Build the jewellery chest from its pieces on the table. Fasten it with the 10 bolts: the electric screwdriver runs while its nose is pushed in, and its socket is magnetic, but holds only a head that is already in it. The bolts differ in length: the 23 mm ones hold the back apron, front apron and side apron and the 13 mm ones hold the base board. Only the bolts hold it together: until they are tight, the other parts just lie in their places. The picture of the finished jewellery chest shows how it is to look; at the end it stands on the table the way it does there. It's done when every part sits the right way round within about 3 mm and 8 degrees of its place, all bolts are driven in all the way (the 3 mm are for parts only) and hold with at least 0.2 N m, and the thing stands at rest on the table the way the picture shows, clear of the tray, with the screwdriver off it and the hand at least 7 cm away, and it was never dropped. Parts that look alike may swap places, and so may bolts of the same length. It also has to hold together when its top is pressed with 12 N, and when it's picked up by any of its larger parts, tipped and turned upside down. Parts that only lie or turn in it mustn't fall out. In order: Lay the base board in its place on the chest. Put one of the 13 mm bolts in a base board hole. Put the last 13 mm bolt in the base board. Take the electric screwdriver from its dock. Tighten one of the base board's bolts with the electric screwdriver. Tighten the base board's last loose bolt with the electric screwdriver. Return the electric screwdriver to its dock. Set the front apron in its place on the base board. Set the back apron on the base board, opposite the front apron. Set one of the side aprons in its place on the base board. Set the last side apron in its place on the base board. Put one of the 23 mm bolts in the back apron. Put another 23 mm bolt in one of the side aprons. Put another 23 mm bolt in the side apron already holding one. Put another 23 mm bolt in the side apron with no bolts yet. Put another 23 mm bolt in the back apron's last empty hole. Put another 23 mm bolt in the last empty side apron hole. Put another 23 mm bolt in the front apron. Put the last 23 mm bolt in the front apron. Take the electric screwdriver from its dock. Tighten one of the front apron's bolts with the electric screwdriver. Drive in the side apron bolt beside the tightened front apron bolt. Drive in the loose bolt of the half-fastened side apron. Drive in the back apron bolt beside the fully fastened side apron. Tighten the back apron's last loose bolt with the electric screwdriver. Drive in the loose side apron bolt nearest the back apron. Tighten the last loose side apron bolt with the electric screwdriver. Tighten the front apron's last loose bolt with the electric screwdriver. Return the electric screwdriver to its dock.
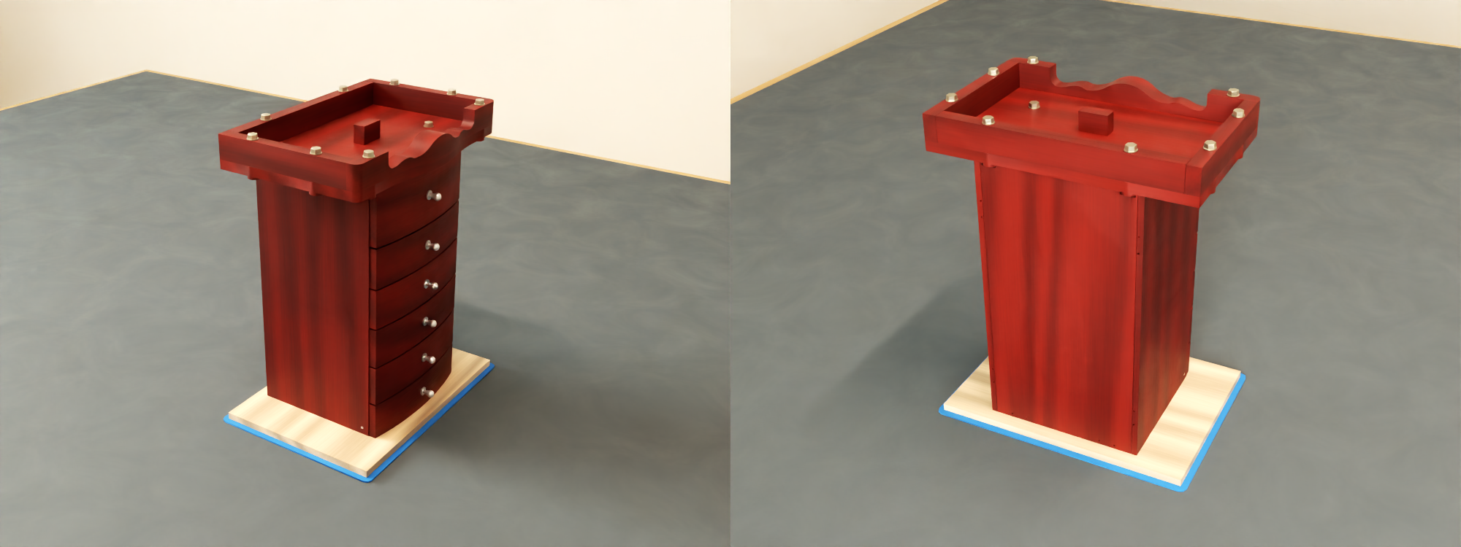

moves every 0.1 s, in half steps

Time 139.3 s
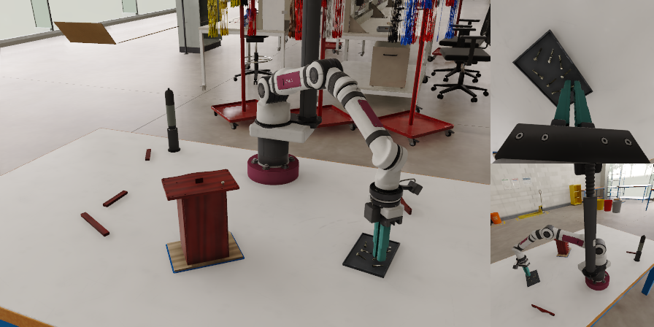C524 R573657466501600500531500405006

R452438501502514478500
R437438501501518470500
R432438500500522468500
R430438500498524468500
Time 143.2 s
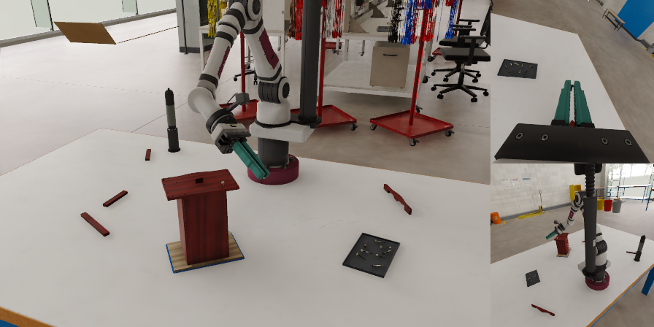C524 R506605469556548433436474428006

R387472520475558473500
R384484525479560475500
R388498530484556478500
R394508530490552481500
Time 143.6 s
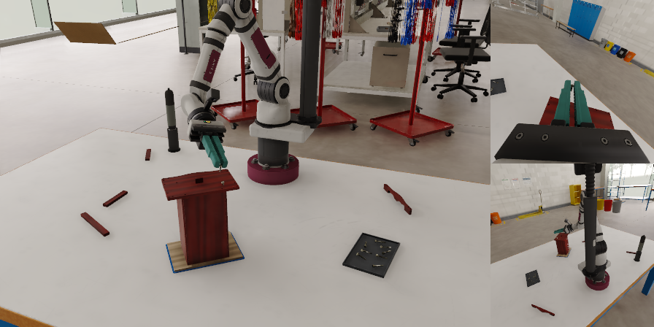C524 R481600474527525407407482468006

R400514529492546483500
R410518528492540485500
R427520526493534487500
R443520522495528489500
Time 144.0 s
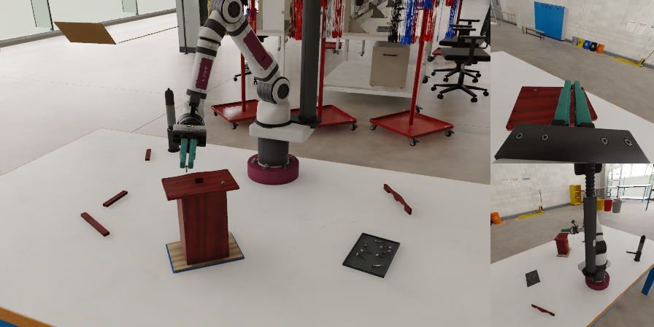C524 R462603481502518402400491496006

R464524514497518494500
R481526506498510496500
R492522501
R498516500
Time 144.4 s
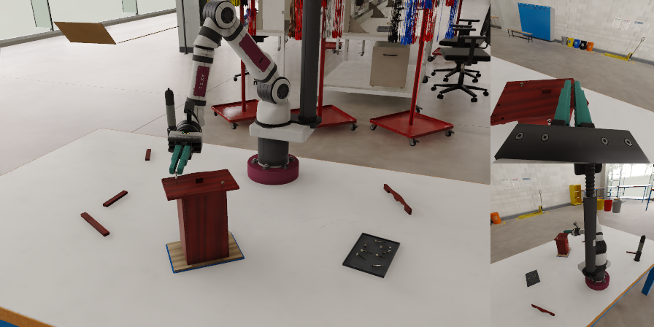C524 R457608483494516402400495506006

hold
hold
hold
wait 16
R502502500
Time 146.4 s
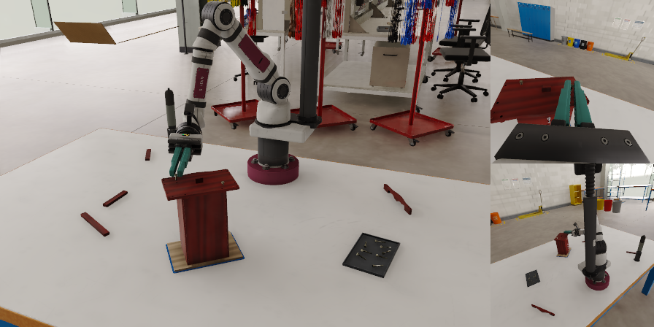C524 R457609483494516402400495505006

R502506500
R500510498
R500510498
R500508500
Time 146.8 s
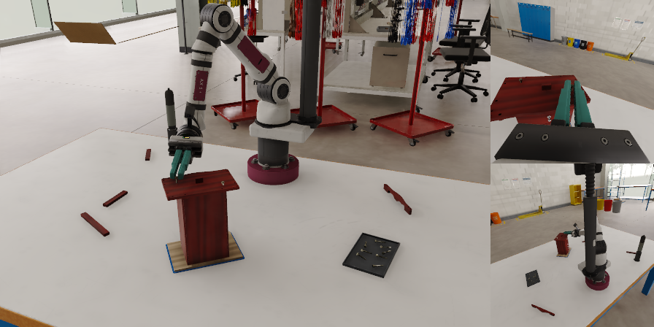C524 R457610482494516401400495506006

hold
hold
hold
hold
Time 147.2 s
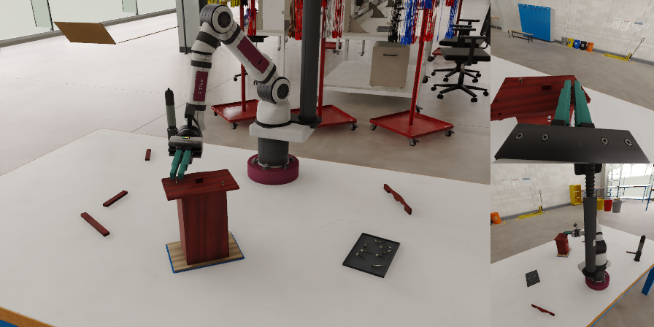C524 R457610482494516401400495505006

hold
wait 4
R500500500
R500496500
R500494500
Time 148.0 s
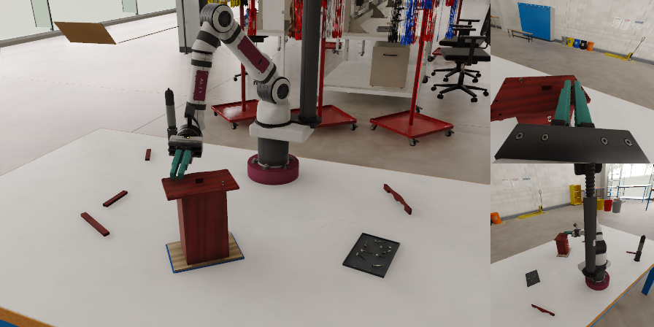C524 R457610482494516402400495505006

R500494500
hold
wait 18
R500500502
R500502502
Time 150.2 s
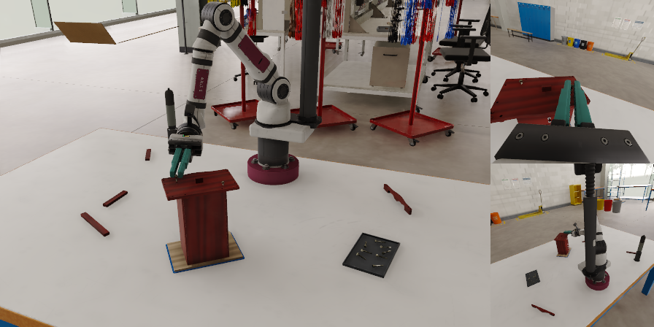C524 R457609482494516402400495505006

R500506500
R500508500
R500508500
hold
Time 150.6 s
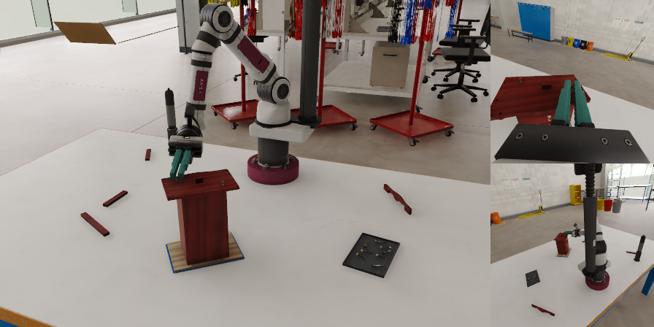C524 R457611483494516402400495505006

R500504500
hold
R500500500
hold
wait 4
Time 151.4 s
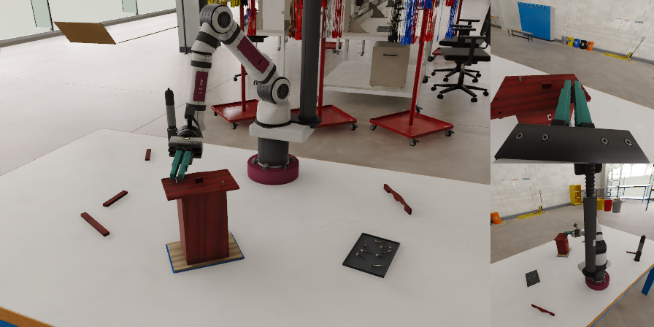C524 R457611483494516402400495505006

R500504500
R500506500500500500514
R500504500500500500506
hold
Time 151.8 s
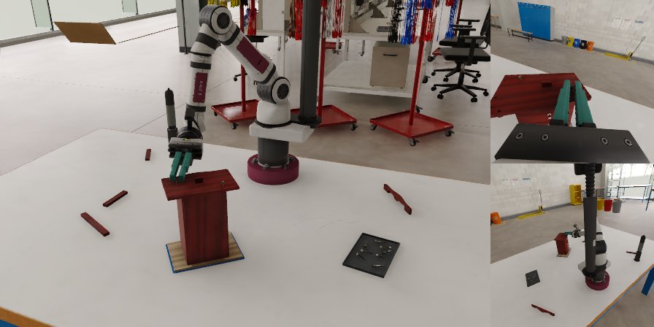C524 R457612483494516402400495505012

hold
hold
R500496504
R501492508
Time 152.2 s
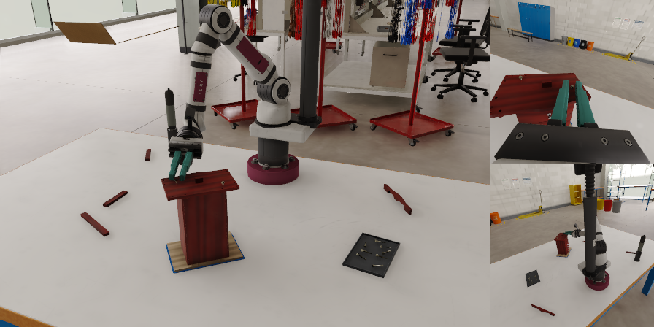C524 R457611483494516402400495505012

R501486510
R501480510
R501476508
R500478504
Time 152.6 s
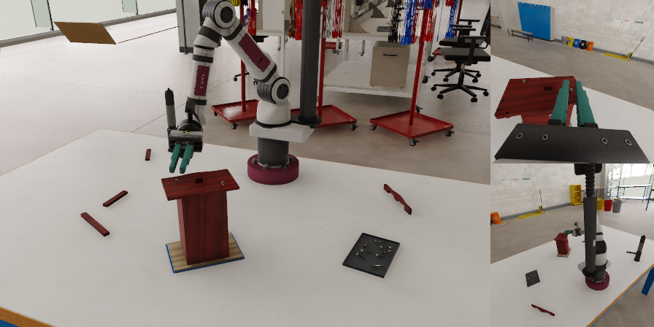C524 R457607485494517402400495506012

R500484500
hold
hold
hold
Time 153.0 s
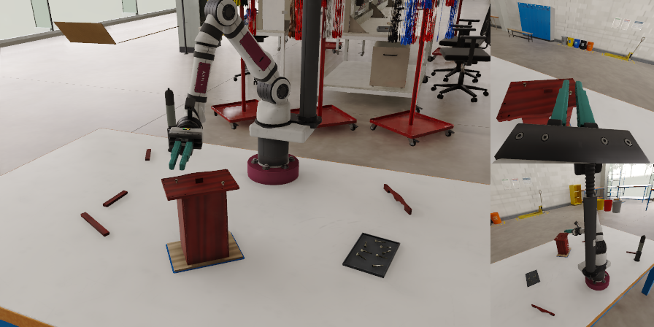C524 R457606485494517402400495505012

hold
hold
hold
hold
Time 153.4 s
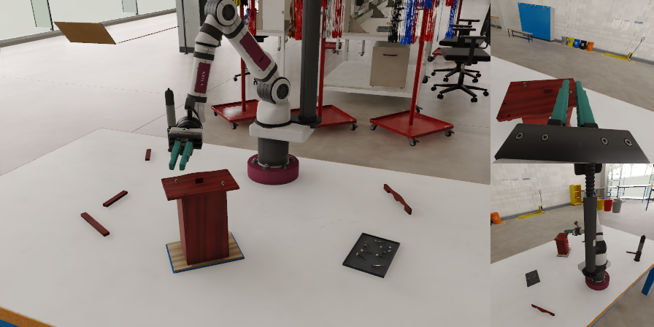C524 R457606485494517402400495505012

hold
hold
hold
hold
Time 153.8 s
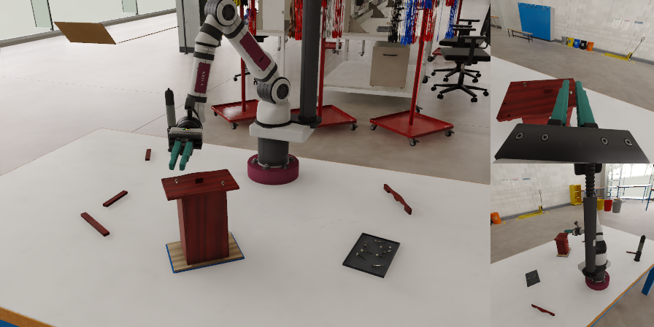C524 R457606485494517402400495505012

hold
hold
hold
hold
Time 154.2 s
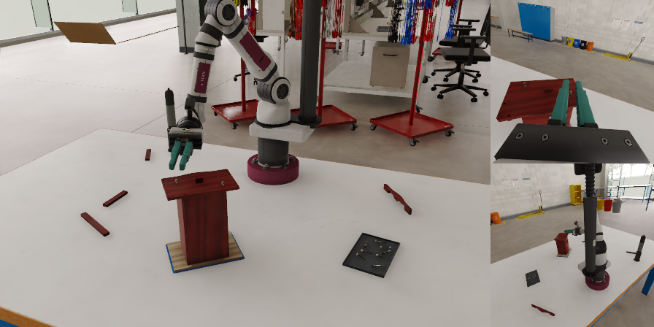C524 R457606485494517402400495505012

hold
hold
hold
hold
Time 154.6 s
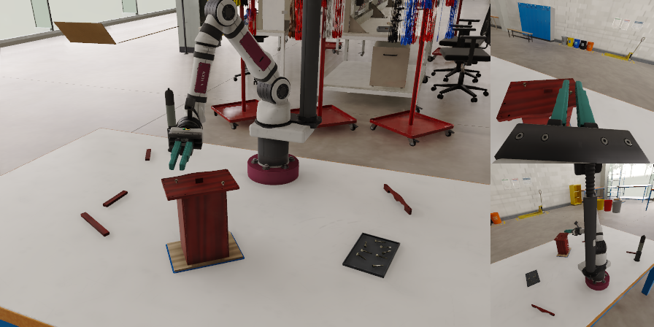C524 R457606485494517402400495505012

hold
hold
hold
hold
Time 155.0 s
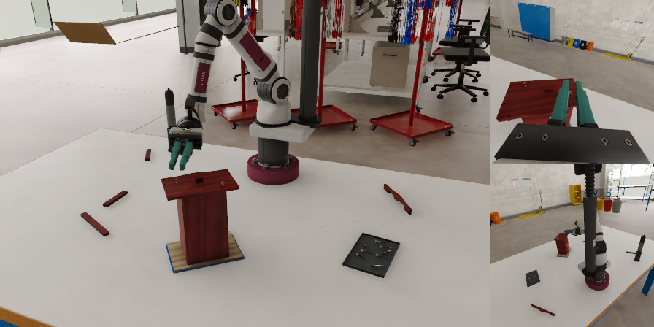C524 R457606485494516402400495505012

hold
hold
hold
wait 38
R500498500
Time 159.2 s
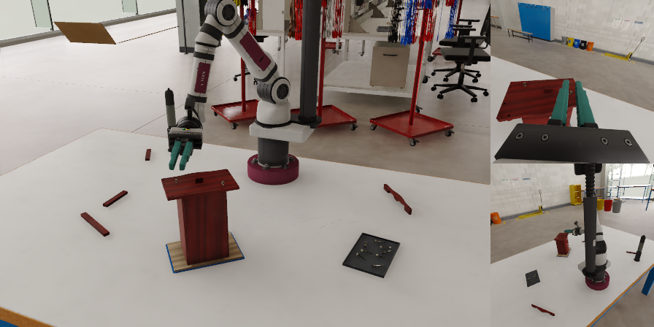C524 R457606485494517402400495505012

R500490502500498500500
R499484510500494500505
R497480524502486502500
R494482540502478504500
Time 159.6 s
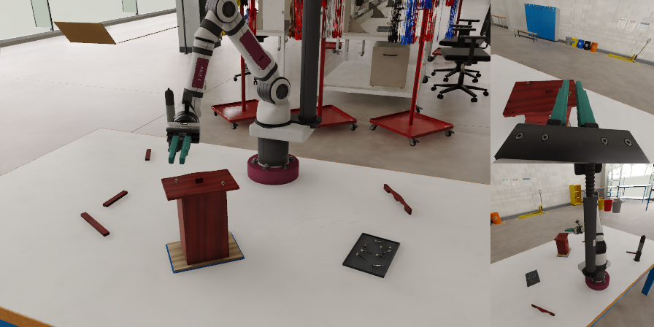C524 R457602488500517401400494499017

R492494557503470508500
R492508574505464511500
R493516584507460513500
R492518590508458515506
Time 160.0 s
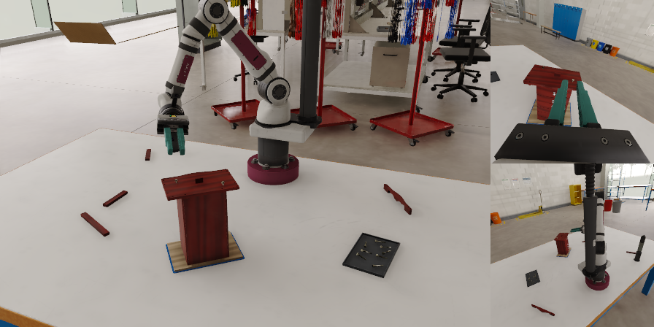C524 R455604503523521405404486474023

R492522594510454517500
R489526599510452519504
R488528605512450519500
R488530609514448520503
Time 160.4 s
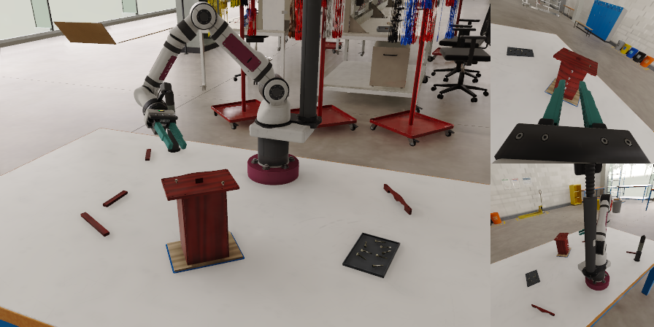C524 R452609524548533419421477443030

R488530611516448520500
R483532613516446520504
R481534613516446518500
R481534613516446518504
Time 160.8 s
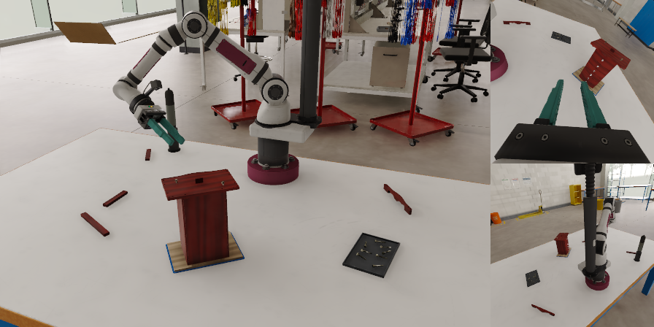C524 R449614544566546441446476420034

R481534615518446518500
R479534616518444516503
R477532616519444514500
R475530616519442512504
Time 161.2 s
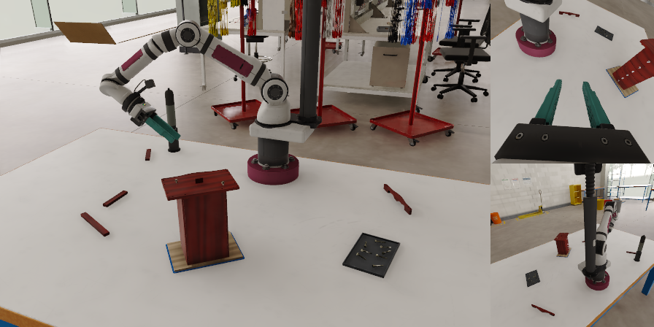C524 R444621570576561479486483402045

R473530616517442510500
R469528617517440506503
R467526617518440502500
R465524617518440500504
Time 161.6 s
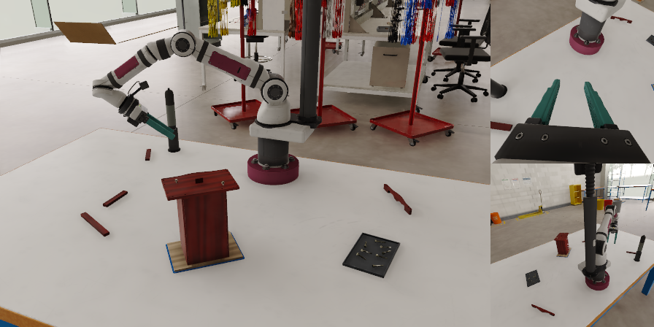C524 R439626591576564512521493403048

R463522617519440496500
R461520616519440492504
R459520614520440486500
R460518610520442484503
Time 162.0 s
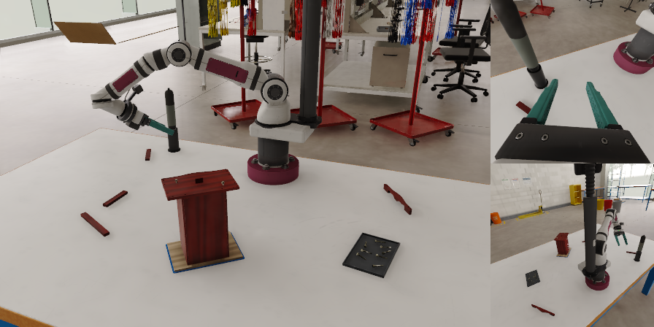C524 R430631617565555552561502421059

R458516606518446484500
R461514598516452484500
R470512573514464485500
R479508546509476491500
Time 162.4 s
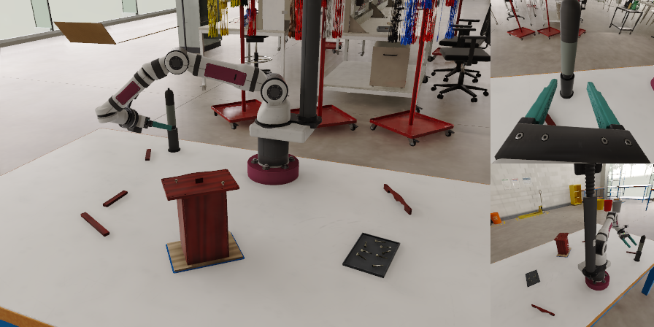C524 R424633635553542574581501441059

R488504521504486496500
R495502506502494498504
hold
hold
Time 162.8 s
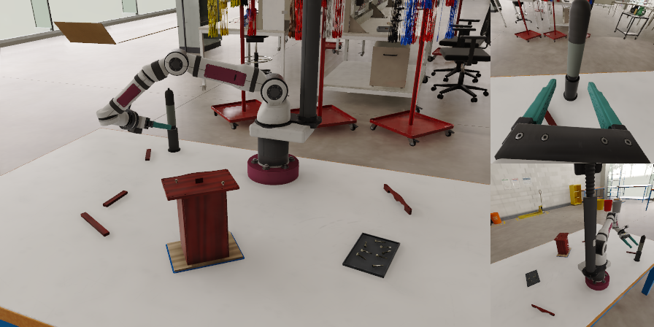C524 R422634636550540576583501445063

R500500500500500500497
hold
hold
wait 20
R502500502
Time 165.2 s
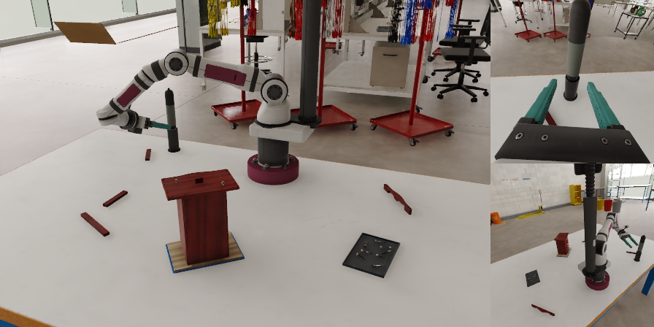C524 R423634636550540576583501445060

R505500507
R512500517
R521500530
R528500539
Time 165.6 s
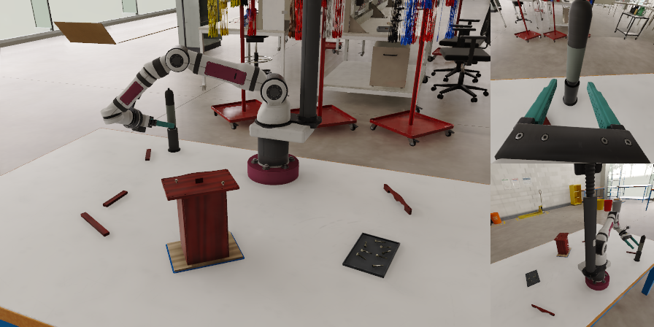C524 R426634641550540576583501445060

R533500546
R533500546
R528500539
R519500528500498500500
